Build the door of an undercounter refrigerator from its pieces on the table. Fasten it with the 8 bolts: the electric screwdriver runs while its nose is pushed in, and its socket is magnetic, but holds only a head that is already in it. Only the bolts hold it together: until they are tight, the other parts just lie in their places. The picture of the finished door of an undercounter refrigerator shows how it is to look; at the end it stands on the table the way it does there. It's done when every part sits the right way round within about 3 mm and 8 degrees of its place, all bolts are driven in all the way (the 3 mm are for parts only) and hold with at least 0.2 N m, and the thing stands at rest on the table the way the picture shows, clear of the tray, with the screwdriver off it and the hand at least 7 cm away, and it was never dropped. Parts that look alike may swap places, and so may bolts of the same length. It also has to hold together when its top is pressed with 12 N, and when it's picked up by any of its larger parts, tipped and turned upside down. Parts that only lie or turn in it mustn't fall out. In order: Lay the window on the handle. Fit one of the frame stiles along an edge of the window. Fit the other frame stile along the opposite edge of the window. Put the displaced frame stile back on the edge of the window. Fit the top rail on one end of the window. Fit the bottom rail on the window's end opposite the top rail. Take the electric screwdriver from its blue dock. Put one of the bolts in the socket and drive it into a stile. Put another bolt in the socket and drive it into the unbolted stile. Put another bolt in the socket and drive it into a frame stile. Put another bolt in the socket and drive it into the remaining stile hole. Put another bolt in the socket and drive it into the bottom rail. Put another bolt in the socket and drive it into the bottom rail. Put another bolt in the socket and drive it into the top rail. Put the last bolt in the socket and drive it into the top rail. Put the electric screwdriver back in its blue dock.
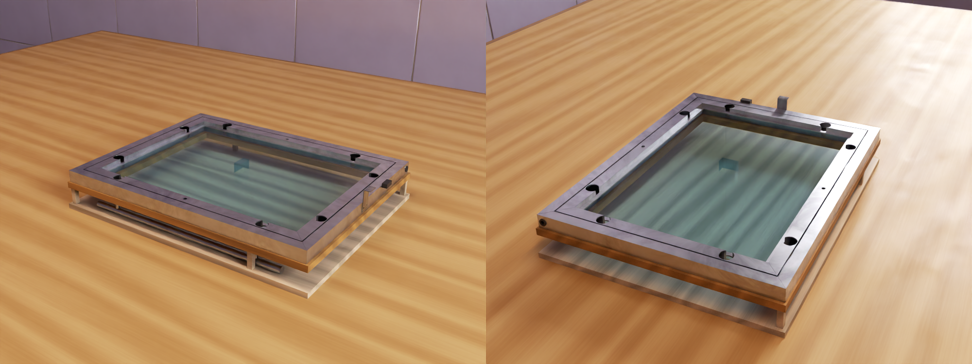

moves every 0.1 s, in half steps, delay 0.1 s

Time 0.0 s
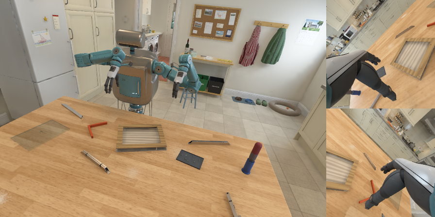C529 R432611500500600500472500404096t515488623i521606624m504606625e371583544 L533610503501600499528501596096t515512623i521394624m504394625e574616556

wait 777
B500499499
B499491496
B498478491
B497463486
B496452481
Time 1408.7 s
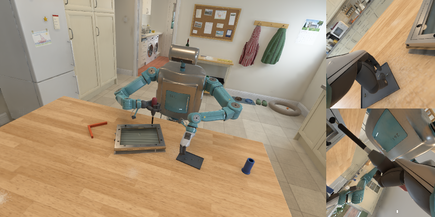C529 R511635488586500448552496586000t536563603i520535570m506535570e434647555 L547680438500600499537501593003t518467606i518440608m507457574e626623481

R500502500 L498506501
R500506500i501511485 L498512501500498500500
R500508500500500500500 L501518502
R500510500 L501522502
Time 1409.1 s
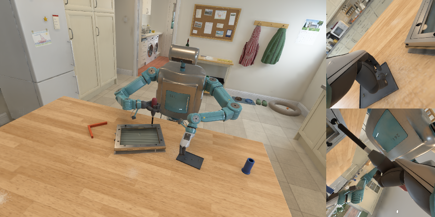C529 R511636488586500448552496586000t536563603i519535570m506535570e434647555 L547682438500600499536501593003t518467606i518440608m507457574e626625481

R502510499m500510489 L500524500
R500508500 L499522498500498500500
R500506500 L500518500e496502499
R500504500 L498512501
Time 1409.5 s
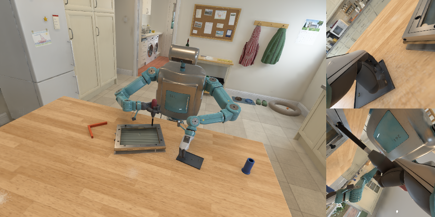C529 R511638488586500448552496586000t535563603i519535570m505535570e434648555 L547687438501600499536501593003t518467606i518440608m507457574e625627482

R500504500 L500506500
R500506500 Lt500495500i501505500
R500508500
R500508500i502511485
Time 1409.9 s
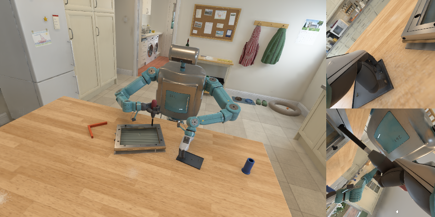C529 R511639488586500448552497586000t535563603i519535570m505535570e435649555 L546688438500600498536501593000t518464606i519443607m507457574e625626482

Rm500510489 Li500504500
R500508500 Li500504501
Lt500499500i500504501
Lt500497500
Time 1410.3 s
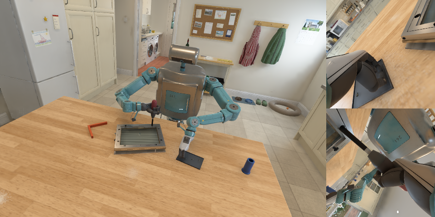C529 R511640488586501448552497586000t535563603i519535570m505535570e435649555 L546687438500600498536501593000t518462606i519447608m507457574e625626482

Lt500496500i500502500
Lt500500499i500501500
Lt500499498i501503498m500500499
Lt500498498i501504498m500500497
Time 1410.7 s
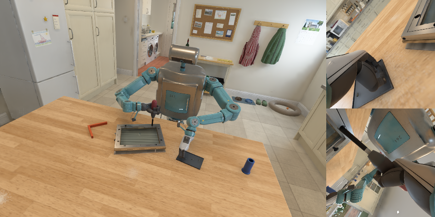C529 R511640488586501448552497586000t535563603i519535570m505535570e435649555 L546687438500600498536501593000t518461606i519448608m507457574e625626482

hold
Lm500500497
Lm500500497
Ri503511485 Lm500500497
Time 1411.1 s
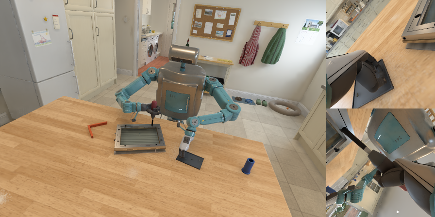C529 R511641488586500448552496586000t535563603i520535570m505535570e435649556 L547687438500600498536501593000t518461606i519448608m507457570e625626482

L501500502t500498499i500502499m500500497
L501494502
L501488502m500499499
L500482500
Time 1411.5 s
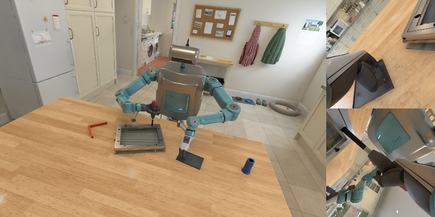C529 R511641488586500448552496586000t536562603i520535570m505535570e435649556 L547686438500600499536501593000t518461606i519448608m507456567e625626481

L498484501t500499500m500500501
Ri502511485 L497490499
L499494498i500501499m500500502
hold
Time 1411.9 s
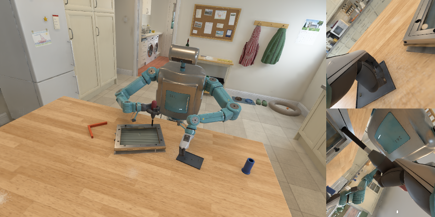C529 R511640488586500448552496586000t536562603i520535570m505535570e435649556 L546684438500600499536501593000t518461606i519448608m507456568e625625481

hold
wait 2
Lm500500501
R500504500i501511485
R500510500
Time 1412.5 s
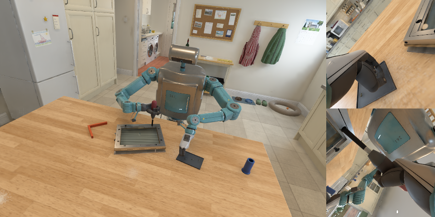C529 R511641488586500448552496586000t536563603i520535570m505535570e435649556 L546684438500600499536501593000t518461606i519448608m507456570e625625481

R500514500
R500514500 L500502500
hold
R498510501
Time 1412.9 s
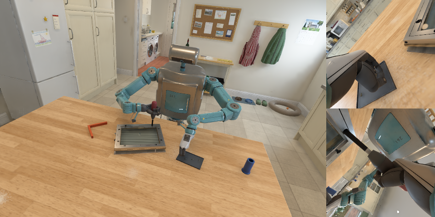C529 R511642488586501448552496586000t535563603i519535570m505535570e435649556 L547684438500600499536501593000t518461606i519448608m507456570e625625481

R497510499
hold
R500510500i502511485
Rm501510489
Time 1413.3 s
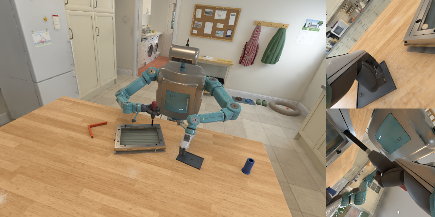C529 R511642488586501448552496586000t535563603i519535570m505535570e435649556 L547684438500600499536501593000t518461606i519448608m507456570e625625481

R498510501
R497512499
Ri503511485
hold
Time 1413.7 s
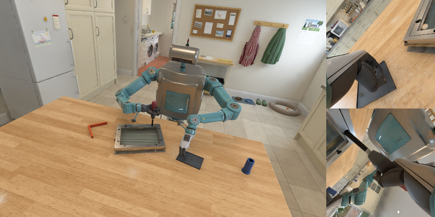C529 R511642488586501448552496586000t535563603i519535570m506535570e435649556 L547684438500600499536501593000t518461606i519448608m507456570e625625481

R498510501
hold
hold
R498510501
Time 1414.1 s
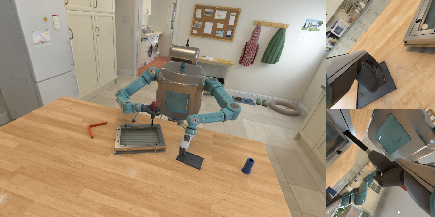C529 R511642488586501448552497586000t536563603i520535570m506535570e435649556 L547684438500600499536501593000t518461606i519448608m507456570e625625481

hold
R498512501
hold
hold
